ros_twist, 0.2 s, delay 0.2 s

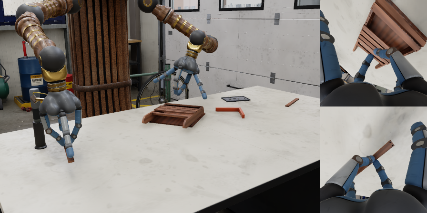R 814 -550 853, 0 7 -100, 22 97 7, 0, tips 0 -9 179, 126 0 172, 0 9 179, -131 0 170. L 586 95 894, 0 -44 -90, -40 82 -40, 7, tips 0 13 179, 144 0 159, 0 -14 179, -146 0 158. Base. Camera 1891 -872 1266, -80 53 -27, 55 83 -2

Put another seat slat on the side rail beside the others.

right_twist: {linear: {x: -0.032, y: 0.214, z: 0.048}, angular: {x: 0.48, y: -0.04, z: 0.08}}
right_gripper: {position: 0.000}
right_thumb: {thumb_x: 0.000, thumb_y: 0.000, thumb_z: 0.000}
right_index: {index_x: 0.000, index_y: 0.000, index_z: 0.000}
right_middle: {middle_x: 0.000, middle_y: 0.000, middle_z: 0.000}
right_ring: {ring_x: 0.000, ring_y: 0.000, ring_z: 0.000}
left_twist: {linear: {x: -0.024, y: -0.004, z: 0.076}, angular: {x: -0.99, y: -0.25, z: -0.28}}
left_gripper: {position: 0.007}
left_thumb: {thumb_x: 0.000, thumb_y: 0.000, thumb_z: 0.000}
left_index: {index_x: 0.000, index_y: 0.000, index_z: 0.000}
left_middle: {middle_x: 0.000, middle_y: 0.000, middle_z: 0.000}
left_ring: {ring_x: 0.000, ring_y: 0.000, ring_z: 0.000}
cmd_vel: {linear: {x: 0.000, y: 0.000}, angular: {z: 0.00}}
